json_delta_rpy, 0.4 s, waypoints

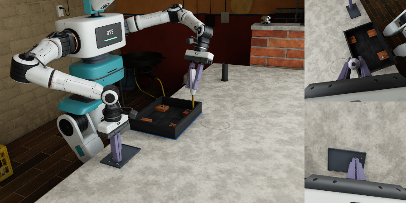R 420 -384 15, 0 0 -100, -1 -100 0, 2. L 534 78 168, -9 -42 -90, -98 21 0, 28. Base. Camera 1050 -1151 637, -48 80 -38, 87 49 -5

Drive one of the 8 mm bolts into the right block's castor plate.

{"right": {"position": {"x": 1.0, "y": 4.6, "z": 18.1}, "rotation": {"roll": 1.9, "pitch": -0.6, "yaw": 1.8}, "grip": 0.00}, "left": {"position": {"x": -0.3, "y": 0.0, "z": -4.2}, "rotation": {"roll": -0.3, "pitch": -0.1, "yaw": -0.2}, "grip": 0.00}, "base": {"forward": 0.0, "left": -0.1, "turn_left": 0.0}}
